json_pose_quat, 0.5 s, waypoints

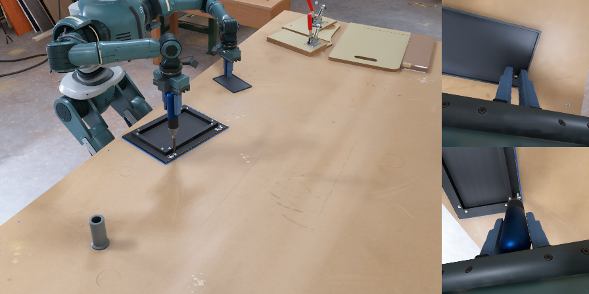R 473 -274 183, 0 -1 -100, 99 -17 0, 35. L 359 319 19, 0 0 -100, -91 42 0, 12. Base. Camera 1247 -1394 991, -39 72 -58, 88 48 2
{"right": {"position": [0.473, -0.274, 0.183], "rotation": [0.004, 0.764, 0.645, -0.002], "gripper": 0.035}, "left": {"position": [0.359, 0.319, 0.019], "rotation": [0.000, 0.538, -0.843, 0.001], "gripper": 0.012}, "base": [0.000, 0.000, 0.000]}

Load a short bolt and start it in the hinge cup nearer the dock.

{"right": {"position": [0.474, -0.273, 0.184], "rotation": [-0.001, 0.765, 0.644, -0.001], "gripper": 0.000}, "left": {"position": [0.365, 0.334, 0.013], "rotation": [-0.004, 0.539, -0.842, -0.001], "gripper": 0.011}}
